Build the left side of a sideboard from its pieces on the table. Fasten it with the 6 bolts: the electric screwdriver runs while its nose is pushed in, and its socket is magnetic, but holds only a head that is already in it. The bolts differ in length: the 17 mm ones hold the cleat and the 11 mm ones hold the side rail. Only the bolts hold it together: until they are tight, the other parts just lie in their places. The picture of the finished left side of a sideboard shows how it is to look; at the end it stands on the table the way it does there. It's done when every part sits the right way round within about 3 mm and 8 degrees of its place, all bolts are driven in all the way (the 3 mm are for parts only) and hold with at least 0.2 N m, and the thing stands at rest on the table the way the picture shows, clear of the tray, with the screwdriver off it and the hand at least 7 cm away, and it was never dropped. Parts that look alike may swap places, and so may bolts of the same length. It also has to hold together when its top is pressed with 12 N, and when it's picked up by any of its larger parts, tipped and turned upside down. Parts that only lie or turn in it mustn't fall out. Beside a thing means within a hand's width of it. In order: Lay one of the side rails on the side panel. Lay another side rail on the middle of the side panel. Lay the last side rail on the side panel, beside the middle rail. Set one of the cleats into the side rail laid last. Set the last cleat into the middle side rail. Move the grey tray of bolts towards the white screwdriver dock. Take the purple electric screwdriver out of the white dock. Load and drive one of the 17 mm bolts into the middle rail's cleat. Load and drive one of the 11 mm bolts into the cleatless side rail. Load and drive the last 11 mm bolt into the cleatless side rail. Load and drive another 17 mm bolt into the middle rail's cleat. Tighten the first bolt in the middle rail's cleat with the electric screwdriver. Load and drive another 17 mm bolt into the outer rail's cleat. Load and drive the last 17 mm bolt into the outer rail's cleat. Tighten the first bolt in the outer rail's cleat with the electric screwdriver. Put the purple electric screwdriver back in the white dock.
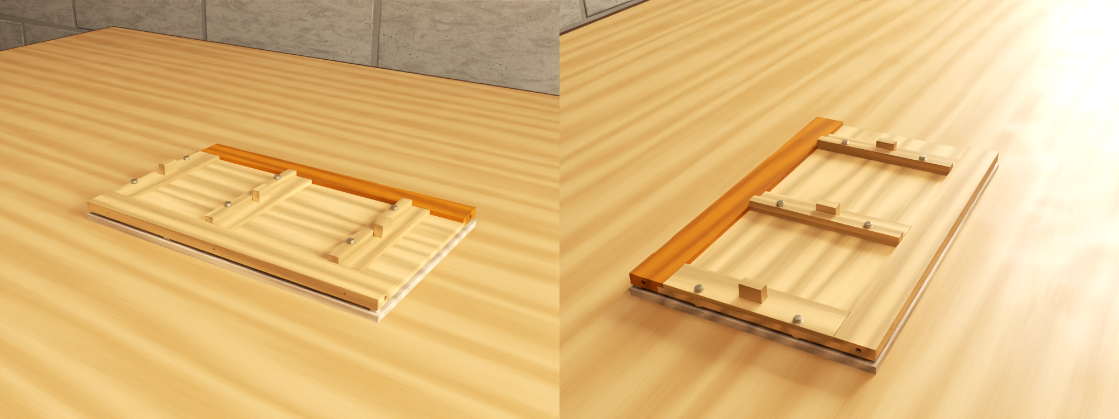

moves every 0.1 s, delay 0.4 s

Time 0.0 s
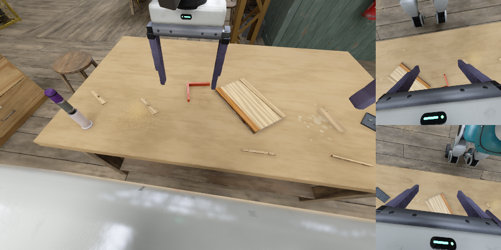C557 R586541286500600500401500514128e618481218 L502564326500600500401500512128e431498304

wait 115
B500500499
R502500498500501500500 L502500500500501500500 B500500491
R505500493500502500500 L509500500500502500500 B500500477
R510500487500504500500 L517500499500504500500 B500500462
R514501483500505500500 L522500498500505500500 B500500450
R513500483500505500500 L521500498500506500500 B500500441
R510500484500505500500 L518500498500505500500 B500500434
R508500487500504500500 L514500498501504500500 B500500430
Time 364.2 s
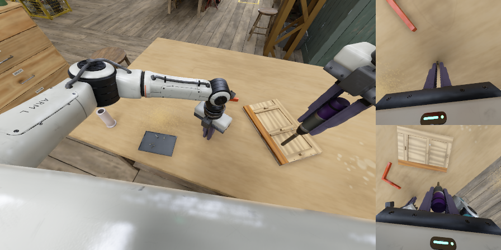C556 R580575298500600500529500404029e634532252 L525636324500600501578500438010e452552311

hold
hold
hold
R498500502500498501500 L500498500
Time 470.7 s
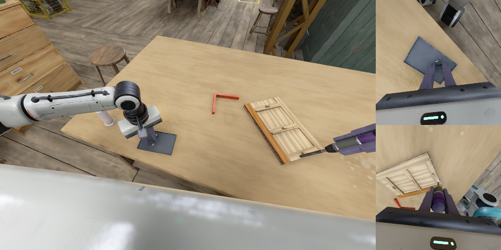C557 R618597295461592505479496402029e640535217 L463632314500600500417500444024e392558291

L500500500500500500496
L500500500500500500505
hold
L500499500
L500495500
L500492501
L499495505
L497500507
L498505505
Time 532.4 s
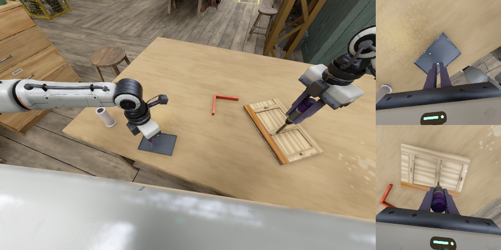C556 R599602325502600500531500405029e628552259 L468627311500600501569500428010e394549295

R500509500
hold
hold
hold
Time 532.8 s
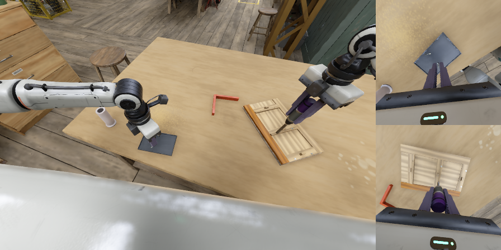C556 R599602325502600500529500404029e628552259 L468627312500600501569500428010e394549295

hold
Re497515499
hold
R500507500
R500505499
R500503499500500501500e503495496
R501502500500500502500
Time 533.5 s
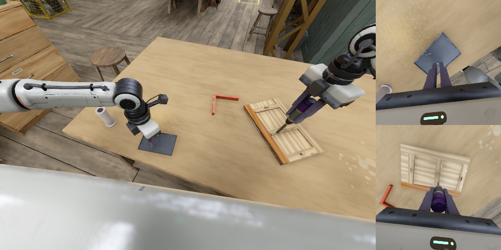C556 R599601325502600500529499404029e627554259 L468627311500600501569500428010e394548295

R505502500500500506500
R511502499501500512500
R515503498502500516500
R516504498503500517500
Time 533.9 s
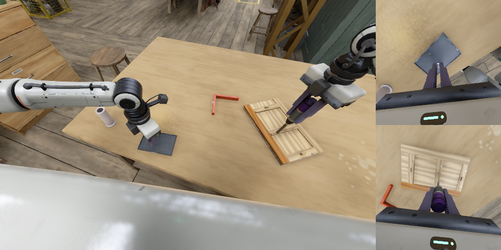C556 R599601325501600500529500404029e628553259 L468627311500600501569500428010e394549295

R516506498503500516500
R515507498502500516500
R511505499502500511500
R505502500501500505500
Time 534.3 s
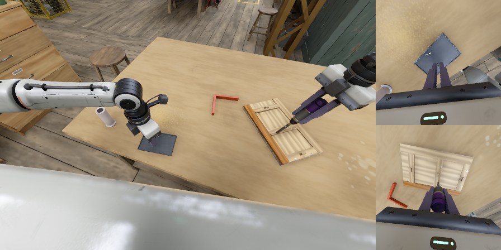C556 R605601324478598503528509405029e632553251 L468627311500600500569500428010e394549295

R501499500
R500497499
R500494499
R500492500
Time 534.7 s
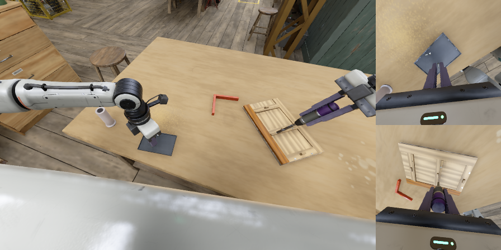C556 R610603324461592505526516405029e633554247 L468627311500600500569500428010e394549295

R500492500500500501500
R500493500
R500495500
hold
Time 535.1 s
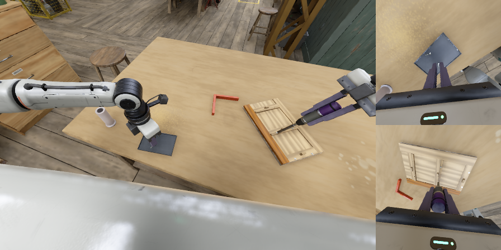C557 R610601323462592505526516405029e633553247 L468627311500600500569500428010e394549295

hold
hold
hold
hold
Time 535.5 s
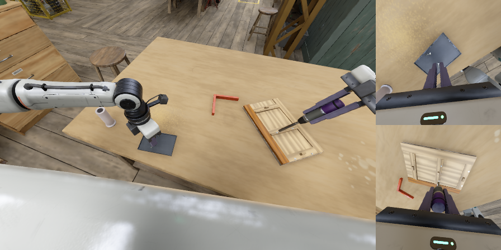C557 R610599323461592505526516405029e633552247 L468627311500600500569500428010e394549295

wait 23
R500498500
R499490501500500497500
R499483502499500493500
R505486507498500486500
R512493512497500480500
R514498513497500479500
R513501511498500482500
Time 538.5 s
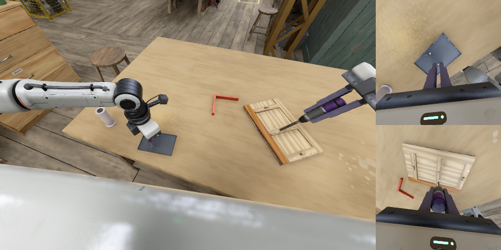C557 R610595324466594505527514405029e633551248 L468627311500600500569500428010e394549295

R509505507499500488500
R504508504500500493500
R501505501500500497500
R500501500
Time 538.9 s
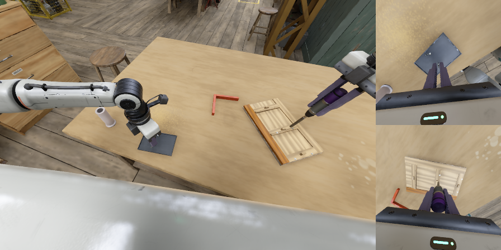C557 R615594329495600501529502404029e629549258 L468627311500600500569500428010e394549295

hold
hold
hold
hold
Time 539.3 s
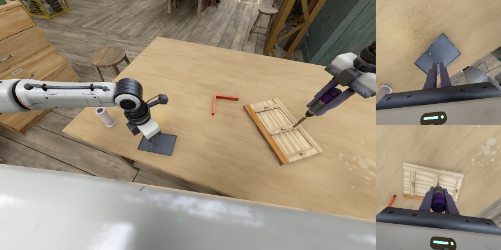C557 R616596330501600500529500404029e628549259 L468627311500600500569500428010e394549295

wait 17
R500500499500500499500
R501503498502500498500
R502506497504500496500
R500506497504500496500
R498504497502500497500
R499503498501500499500
R500503500
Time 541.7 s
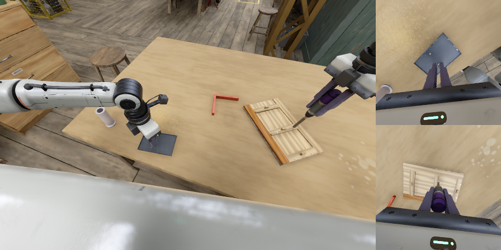C557 R617598329504600502529501404029e630550256 L468627311500600500569500428010e394549295

R500503500
R499502500
R500503500
R500502500500499500500
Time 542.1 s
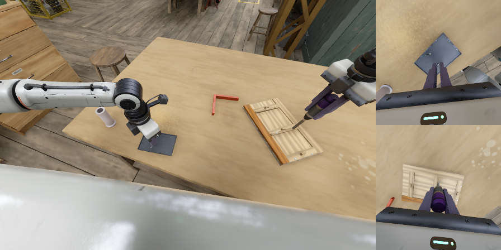C557 R616600329507600506529504404029e631551254 L468627311500600500569500428010e394549295

R501502501499496500500
R502502502499493500500
R502501502500489499500
R502501501500485499500
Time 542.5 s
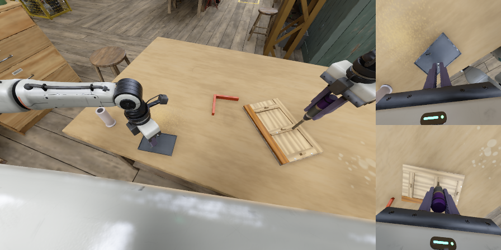C556 R616600329507600506530504405029e631551254 L468627311500600500569500428010e394549295

R503501502499483499500
R503501502499482499500
R503501501500482499500
R503501501500482499500
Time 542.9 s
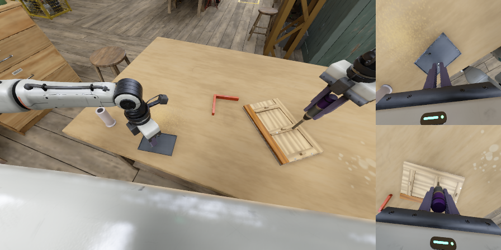C556 R617600329506600505542502409029e630550255 L468627311500600500569500428010e394549295

R502501501499481499500
R502501501499481499500
R502501501500482498500
R501500501500482498500
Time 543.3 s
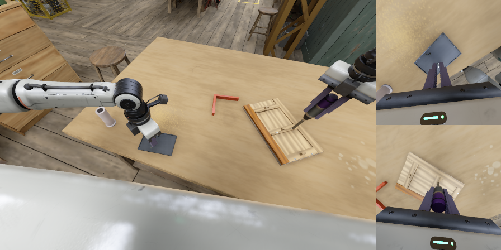C556 R617600329505600505565501424029e631550255 L468627311500600500569500428010e394549295

R501500501500482498500
R501500501500482499500
R501501501500482499500
R501501501500481499500
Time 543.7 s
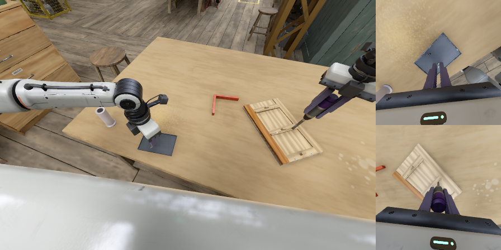C557 R618601329504600504584499446029e630549255 L468627311500600500569500428010e394549295

R502501501500481499500
R502501502499482500500
R502501502499482500500
R502501502499482500500
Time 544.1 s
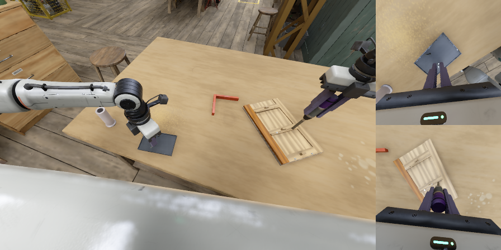C556 R618601329503600504596498472029e631549255 L468627311500600500569500428010e394549295

R502501502499482501500
R502501501499484501500
R501501501500491500500
hold
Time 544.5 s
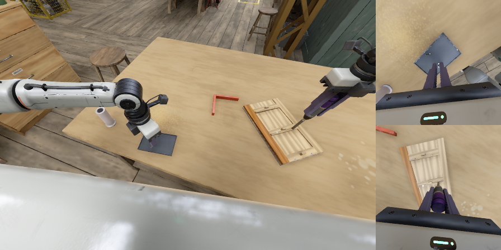C557 R619601330501600503600499500029e630548256 L468627311500600500569500428010e394549295

hold
hold
hold
R501502500
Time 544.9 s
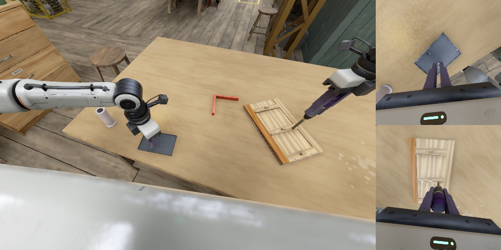C556 R619601330500600501598500519029e630548257 L468627311500600500569500428010e394549295

R501504500
R501506500
hold
R500505501
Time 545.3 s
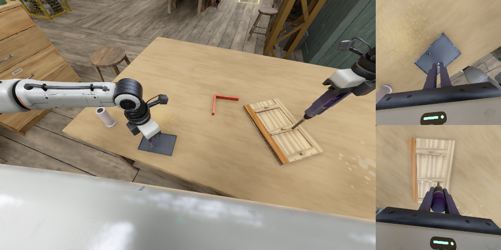C556 R619601330499600501598500519029e630548257 L468627311500600500569500428010e394549295

R501506501
R501506500
R501506500
R501507501
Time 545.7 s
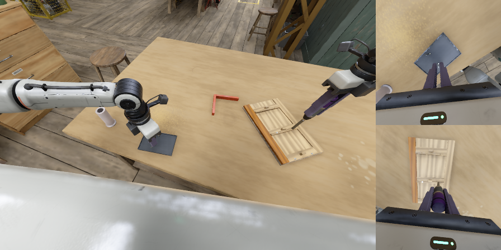C556 R619601330499600501598500519029e630548257 L468627311500600501569500428010e394549295

R501507501
hold
hold
R501508500
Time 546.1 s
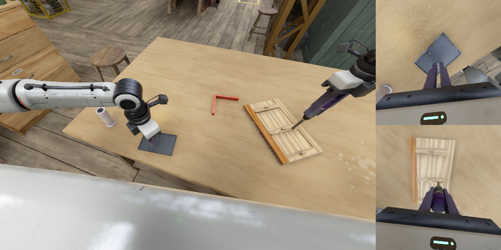C556 R619602331500600501598500520029e630548257 L468627312500600501569500428010e394549295

hold
hold
hold
hold
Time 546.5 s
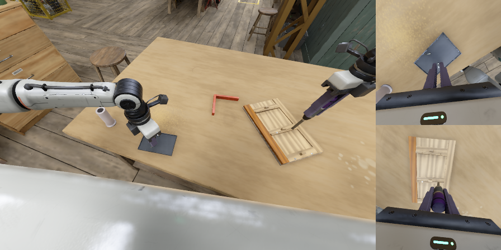C556 R620602331500600501598500519029e630549257 L468627312500600501569500428010e394549295

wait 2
Re499507500
hold
R501506501
R501504500
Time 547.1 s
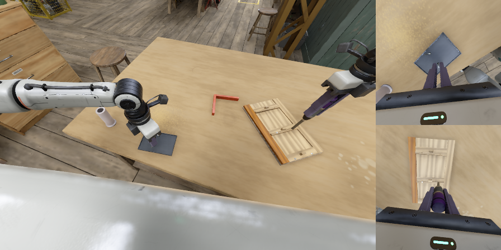C556 R620602331500600501598500519029e630549257 L468627312500600501569500428010e394549295

R501501500500500500500
R502499500500500501500
R507500500501501506500
R512501499502501512500
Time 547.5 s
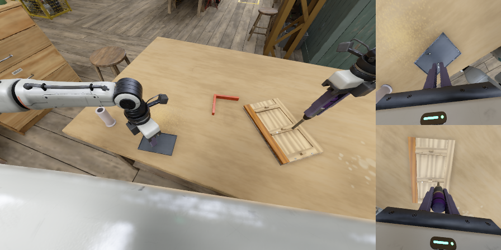C556 R619601330499600501598500519029e630549257 L468627311500600501569500428010e394549295

R515503498503500515500
R516504497503500516500
R515505497502500516500
R515505497502500515500
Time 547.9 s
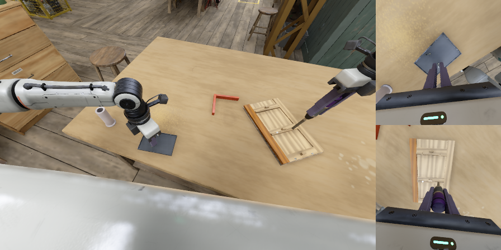C556 R622601330489599502598511519029e630549255 L468627311500600500569500428010e394549295

R510502498501500511500
R504499499500500505500
R501496500
R500494500
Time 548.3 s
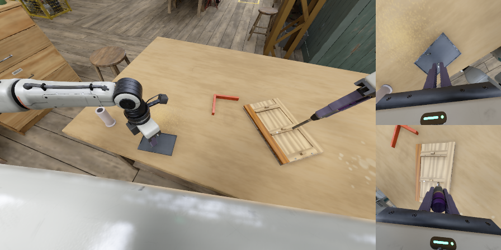C557 R629602329464593506592535520029e631550254 L468627311500600500569500428010e394549295

R500493500
R499493501
R499492501
R499493500
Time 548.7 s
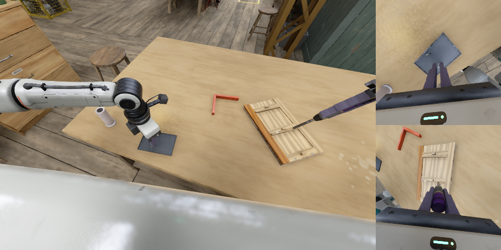C557 R631601329460591506590539520029e630549255 L468627311500600500569500428010e394549295

R500496499
hold
R500499500
hold
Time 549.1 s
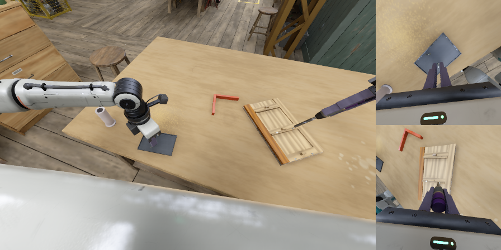C557 R630599329460591506590538520029e630548256 L468627311500600500569500428010e394549295

hold
hold
hold
hold
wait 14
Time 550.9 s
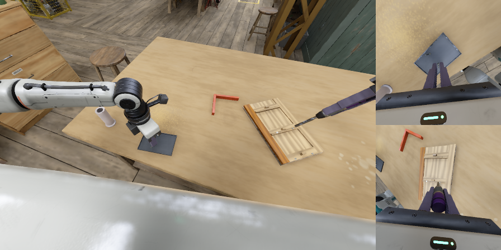C557 R630598329460591506590539520029e630548256 L468627311500600500569500428010e394549295

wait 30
L500501500
L500503500
L499505500500501500500
L499506501
L500506501500501500500
L500506500
L500506499
L500506500
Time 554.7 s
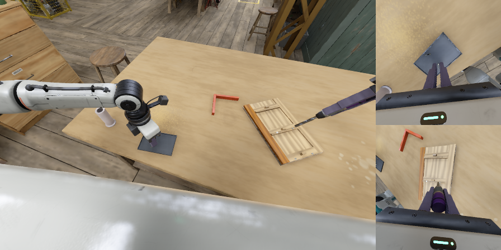C557 R630598329460591506590539520029e630548256 L467629312500600500569500427010e394549295

L500505500
L500504500
L499503499
L499502500
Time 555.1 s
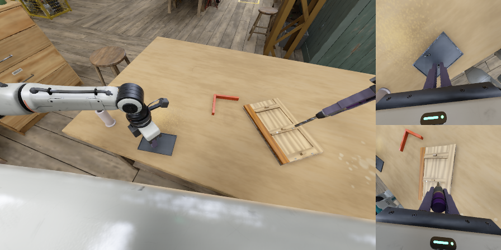C557 R630598329460591506590539520029e630548256 L468632312500600500568500427010e395551295

hold
L500501500
hold
L500502500
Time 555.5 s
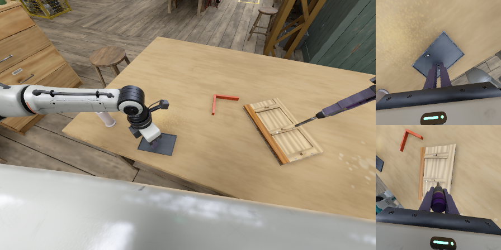C557 R630598329460591506590539520029e630548256 L467633312500600500568500427010e394551295

L500502500
L500500500
hold
hold
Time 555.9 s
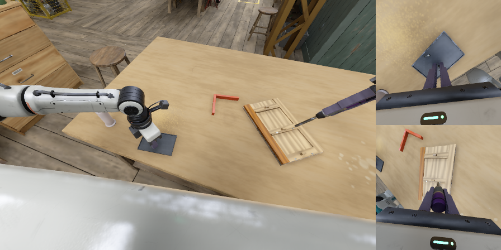C556 R630598329460591506590539520029e630548256 L467633312500600500568500427010e395551295

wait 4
L500500499500500500497
L500500499500500500505
hold
L500500500500500500505
hold
hold
hold
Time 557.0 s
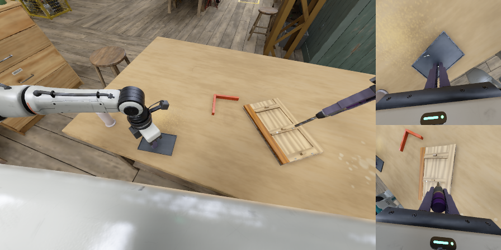C557 R630598329460591506590539520029e630548256 L467633311500600500568500427006e395551295

hold
L500499500
L499495500
L499491500
L501494503
L502500506
L502505505
L501506502
L500504500
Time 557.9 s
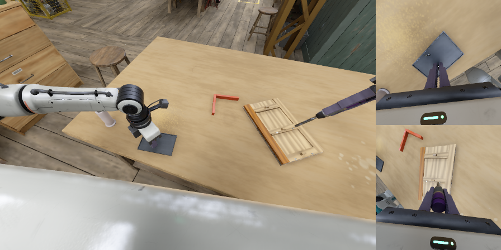C557 R630598329460591506590539520029e630548256 L467631312500600500568500427006e394550295

L500502499500500500514
L500501500500500500504
L500500500
hold
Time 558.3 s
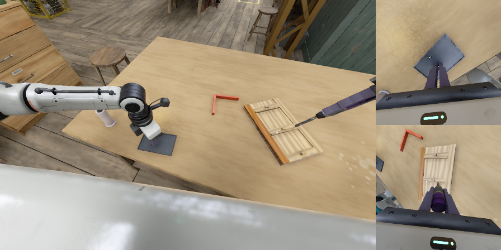C557 R630598329460591506590539520029e630548256 L468633313500600500568500427006e395551295

hold
hold
hold
hold
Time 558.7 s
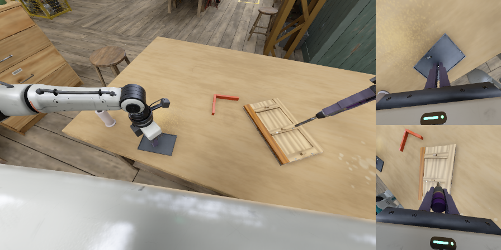C557 R630598329460591506590539520029e630548256 L468633313500600500568500427010e395551295

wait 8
R500497500 L500499500
R500488500 L500495500
R499478500500500497500 L500491500
R499469500498500488500 L499487500
R500466500496500480500 L497485498
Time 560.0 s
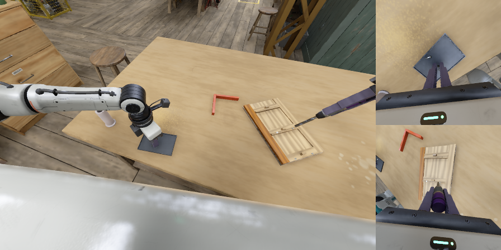C557 R630598329460591506590539520029e630548256 L468633313500600500568500427010e395551295

R503471500496500478500 L494488496
R507480499497500481500e499483505 L492494494
R508487499498500486500 L495500496
R506492499498500491500e500490502 L498504498
